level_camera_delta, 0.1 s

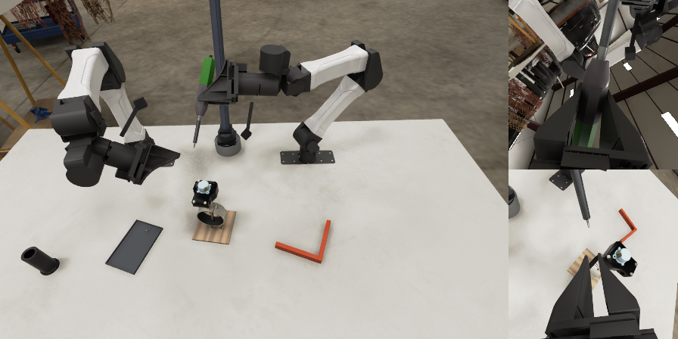R -219 468 474, 79 60 12, 51 -54 -67, 14. L -146 387 590, -99 -10 -4, 10 -70 -71, 30. Camera 717, -3 75 66, 100 3 0

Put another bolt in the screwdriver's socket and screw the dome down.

R500500500500500500492 L500500500500500500490
